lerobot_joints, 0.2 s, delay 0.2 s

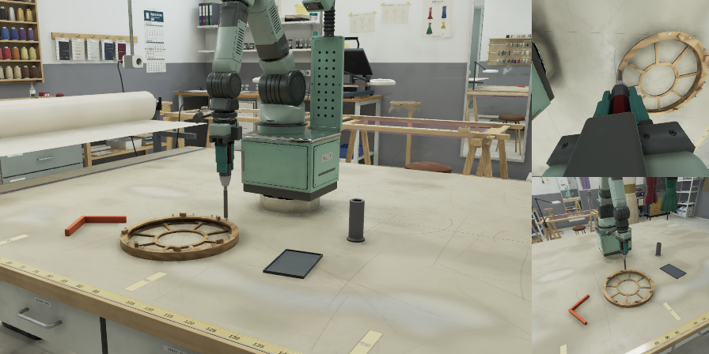R joints 2 23 2 141 -3 16 -100, 306 -33 178, 1 0 -100, 98 21 1, 32. Camera 1460 827 465, -83 -52 -22, -53 85 0
{"j1.pos": 2.1, "j2.pos": 23.1, "j3.pos": 1.9, "j4.pos": 140.6, "j5.pos": -3.0, "j6.pos": 16.0, "j7.pos": -99.6, "grip.pos": 34}

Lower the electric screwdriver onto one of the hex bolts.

{"j1.pos": 2.0, "j2.pos": 23.7, "j3.pos": 1.8, "j4.pos": 140.7, "j5.pos": -3.1, "j6.pos": 15.3, "j7.pos": -99.5, "grip.pos": 1}
